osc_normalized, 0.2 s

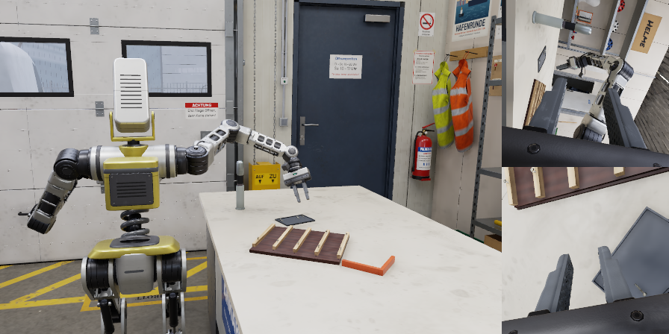R 124 -674 872, -52 -13 -85, 39 85 -37, 28. L 399 73 971, 0 -100 0, 0 0 100, 40. Base. Camera -1454 -124 1301, 96 -20 -17, -20 -98 0

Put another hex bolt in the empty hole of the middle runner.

[0.091, 0.005, -0.029, 0.123, 0.088, 0.148, 0.49, 0.000, 0.000, 0.000, 0.000, 0.000, 0.000, 0.27, 0.000, 0.000, 0.000]
